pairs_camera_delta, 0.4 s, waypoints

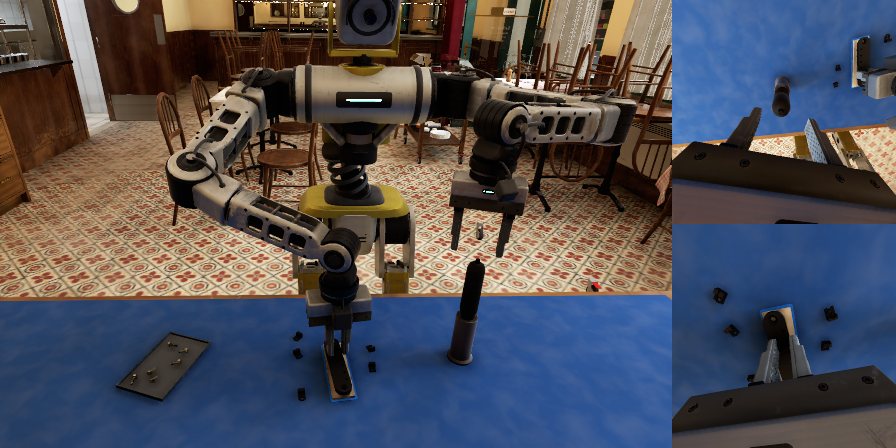R 3 230 788, -2 90 44, 98 -7 17, 16. L 240 36 714, -2 90 44, -95 -15 26, 62. Base. Camera 588, 2 -90 -44

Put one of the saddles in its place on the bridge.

R: position x=+0 y=+5 z=+3 grip=-3 | base forward=+0 left=+0 turn_left=+0.0
